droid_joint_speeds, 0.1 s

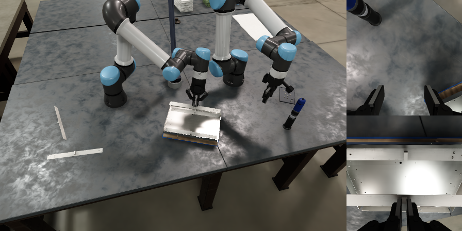R joints 50 11 110 126 110 -105, 362 25 158, 30 -17 -94, 44 90 -3, 7. L joints -14 -10 117 106 90 -159, 481 384 230, 0 -1 -100, 57 -82 1, 60. Camera 1227 -321 1076, -65 16 -74, 24 97 0

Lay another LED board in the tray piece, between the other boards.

[0.00, 0.17, 0.15, 0.32, 0.00, 0.00, 1.00, 0.00, 0.00, 0.00, 0.00, 0.00, 0.00, 0.30]
